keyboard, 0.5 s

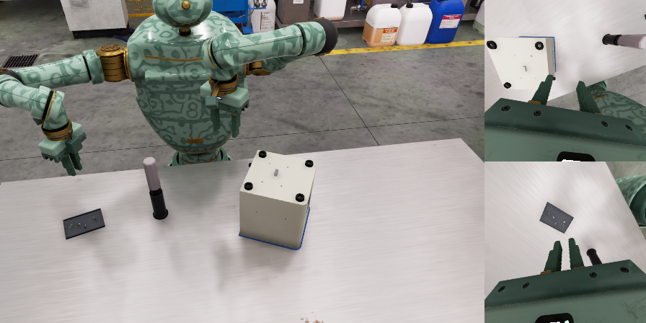R -464 697 764, 0 100 1, 37 -1 93, 15. L -42 575 782, 1 100 1, -87 0 50, 47. Base. Camera 1667, 0 66 75, 100 0 0

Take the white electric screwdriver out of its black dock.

R> a39 f81 w9 e25 x6 L> a107 f15 q20 z8
